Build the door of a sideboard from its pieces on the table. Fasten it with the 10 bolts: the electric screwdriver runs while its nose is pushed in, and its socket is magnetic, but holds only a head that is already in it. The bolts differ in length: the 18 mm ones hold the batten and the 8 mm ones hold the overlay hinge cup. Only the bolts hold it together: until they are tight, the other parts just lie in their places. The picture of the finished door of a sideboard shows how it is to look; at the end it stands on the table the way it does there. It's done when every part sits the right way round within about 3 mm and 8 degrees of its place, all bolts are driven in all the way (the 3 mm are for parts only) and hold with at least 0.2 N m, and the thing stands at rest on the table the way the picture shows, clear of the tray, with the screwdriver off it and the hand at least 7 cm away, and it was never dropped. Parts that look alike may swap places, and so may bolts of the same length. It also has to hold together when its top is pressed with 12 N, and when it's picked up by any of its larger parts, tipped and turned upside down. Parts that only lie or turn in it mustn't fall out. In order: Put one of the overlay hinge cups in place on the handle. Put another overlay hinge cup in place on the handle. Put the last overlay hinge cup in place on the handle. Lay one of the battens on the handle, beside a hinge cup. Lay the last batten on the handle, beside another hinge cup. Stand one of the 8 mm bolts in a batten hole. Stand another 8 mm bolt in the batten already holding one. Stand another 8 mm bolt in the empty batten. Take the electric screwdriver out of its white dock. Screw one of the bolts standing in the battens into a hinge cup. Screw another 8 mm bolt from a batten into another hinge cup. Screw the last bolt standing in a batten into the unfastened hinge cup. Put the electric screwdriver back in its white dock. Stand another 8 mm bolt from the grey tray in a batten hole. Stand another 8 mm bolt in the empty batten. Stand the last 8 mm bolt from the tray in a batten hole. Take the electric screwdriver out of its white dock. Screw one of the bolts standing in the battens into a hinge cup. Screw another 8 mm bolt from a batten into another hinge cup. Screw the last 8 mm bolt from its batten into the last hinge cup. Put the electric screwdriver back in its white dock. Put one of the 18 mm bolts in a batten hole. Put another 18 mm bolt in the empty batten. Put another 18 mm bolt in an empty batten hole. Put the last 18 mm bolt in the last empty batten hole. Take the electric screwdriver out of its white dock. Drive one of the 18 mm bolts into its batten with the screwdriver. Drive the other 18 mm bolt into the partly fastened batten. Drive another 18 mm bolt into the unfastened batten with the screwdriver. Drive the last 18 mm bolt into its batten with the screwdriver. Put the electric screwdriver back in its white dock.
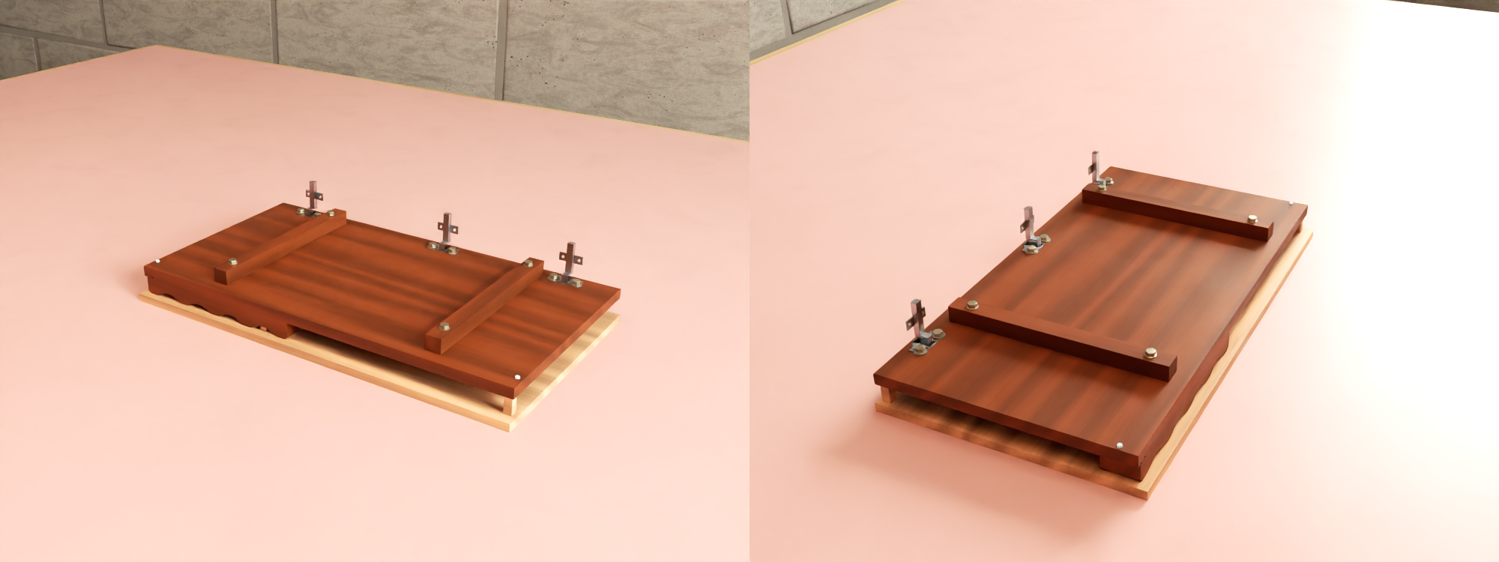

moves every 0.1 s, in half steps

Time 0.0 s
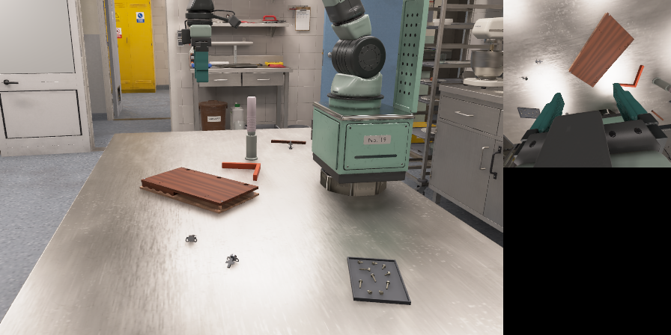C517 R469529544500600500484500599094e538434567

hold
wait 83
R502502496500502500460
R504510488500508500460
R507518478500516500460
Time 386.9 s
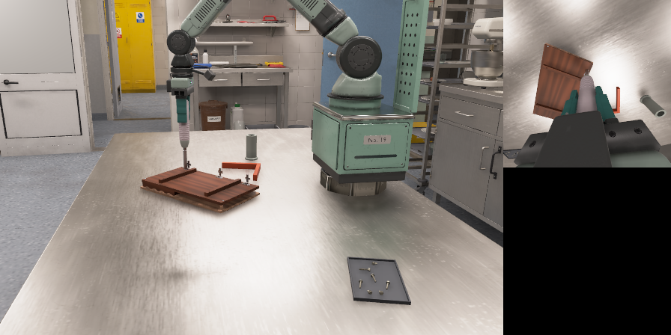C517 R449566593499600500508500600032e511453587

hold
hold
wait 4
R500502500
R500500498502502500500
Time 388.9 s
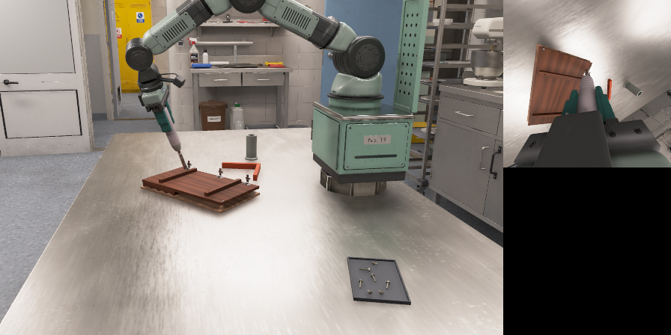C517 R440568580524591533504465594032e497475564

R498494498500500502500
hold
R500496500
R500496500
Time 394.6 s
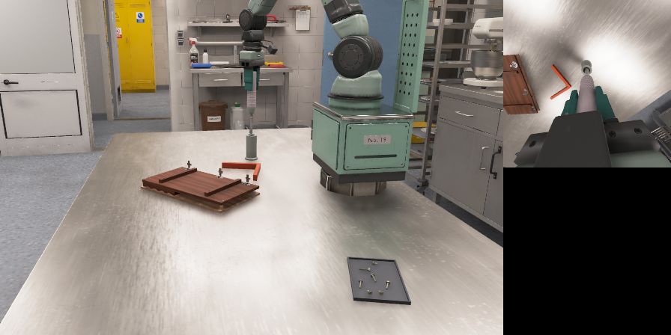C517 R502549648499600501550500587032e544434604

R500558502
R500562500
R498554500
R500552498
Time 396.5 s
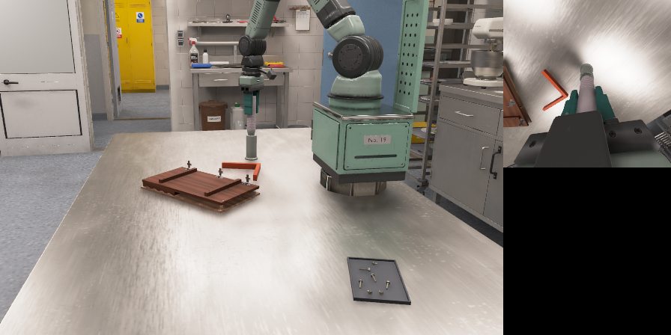C517 R502569648499600501549500587032e533443614

R500504500
hold
R500504502
R500502502
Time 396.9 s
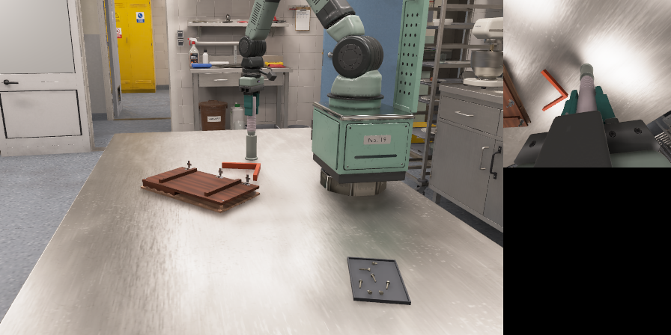C517 R502570648499600501549500587032e532443614

R500502502
R500498500
hold
R500498502500500500500
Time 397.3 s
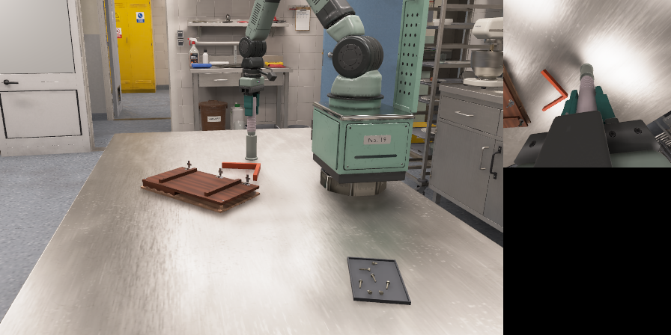C517 R502570648499600501549500587032e532443614

hold
hold
R500498500
hold
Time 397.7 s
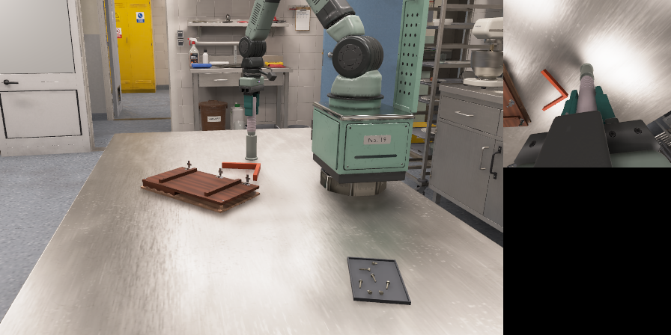C517 R502570648499600500549500587032e532443615

hold
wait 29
R500500502500500500524
hold
hold
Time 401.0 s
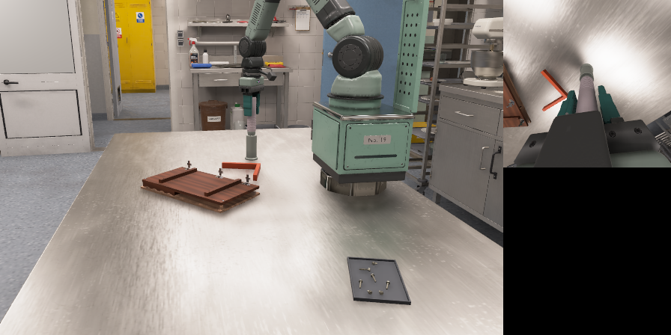C517 R502570648499600500549500587049e532443615

hold
hold
hold
R500492500
R500478500
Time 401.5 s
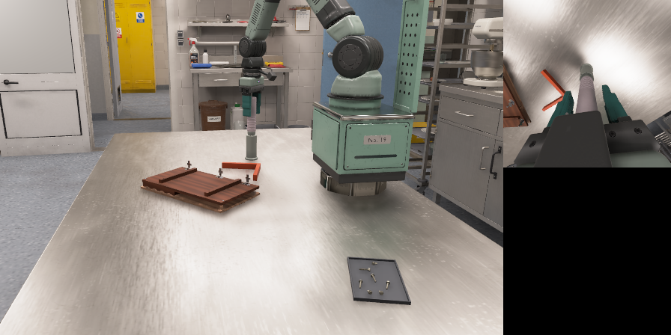C517 R502570648499600500549500587056e532443614

R500462500
R500450500
R498440500
R498438500
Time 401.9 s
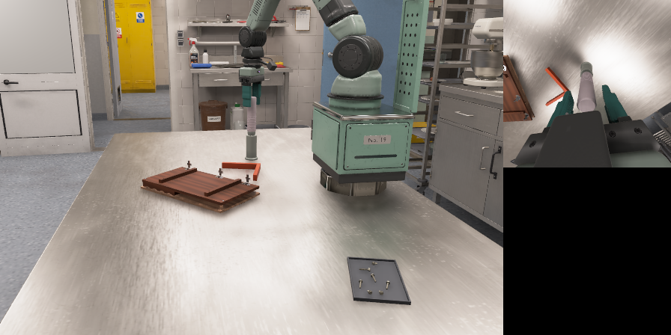C517 R502560648499600501549500587056e537439610

R500438502
R502438502
R492442494502494502500
R473454475502482504500
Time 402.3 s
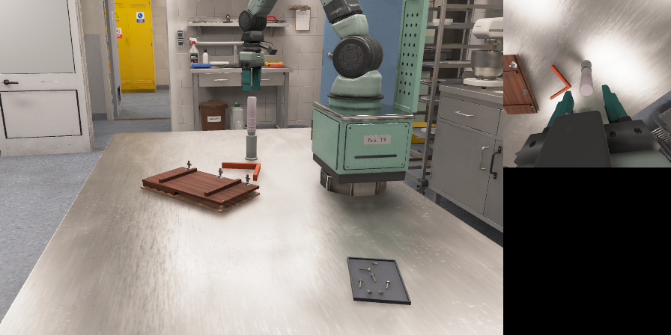C517 R501548648498600501548500588056e544434604

R456468458502470506500
R448480452502464506500
R446486448504460506500
R448490444502460508500
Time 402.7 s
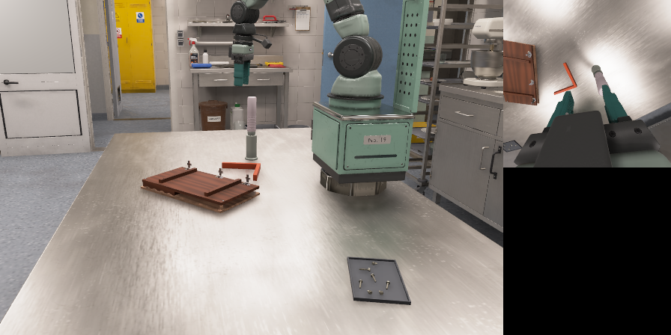C517 R491543639494600502526500596056e545432600

R452492442502460508500
R456494442500462508500
R456496436500462508500
R456496434500462510500
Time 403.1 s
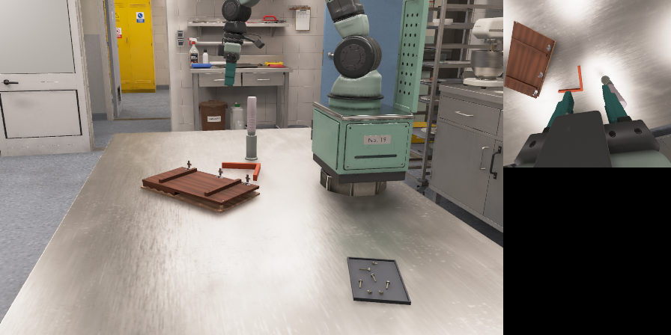C517 R482541627488599500498500600056e545432598

R460498434500462510500
R462498435498462508500
R465498431498460508500
R467500427498460508500
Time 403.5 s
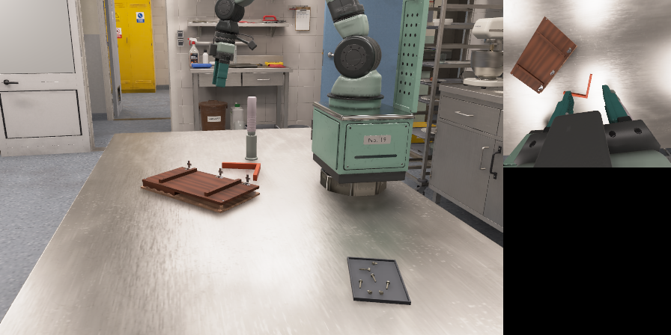C517 R474541613483598495471500596056e544432596

R471500427496462508500
R473502427496462508500
R475502425496462508460
R479502425496462506460
